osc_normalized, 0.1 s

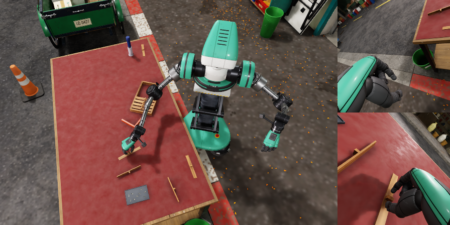R 643 -508 24, 4 -4 -100, 67 -74 6, 11, tips 15 28 125, 15 66 126, 6 44 74, -10 40 66, -21 39 59. L 541 350 262, 0 -1 -100, -96 26 0, 14, tips 15 -26 124, 15 -67 126, 6 -43 75, -10 -40 66, -21 -39 59. Base. Camera 1283 -49 1579, -55 -14 -83, -21 98 -2

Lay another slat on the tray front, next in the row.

[0.000, 0.000, -0.012, 0.000, 0.000, 0.000, 0.76, 0.000, 0.000, 0.000, 0.000, 0.000, 0.000, 0.000, 0.000, 0.000, 0.000, 0.000, 0.000, 0.000, 0.000, 0.000, 0.000, 0.000, 0.000, 0.000, 0.000, 0.000, 0.70, 0.000, 0.000, 0.000, 0.000, 0.000, 0.000, 0.000, 0.000, 0.000, 0.000, 0.000, 0.000, 0.000, 0.000, 0.000, 0.000, 0.000, 0.000]
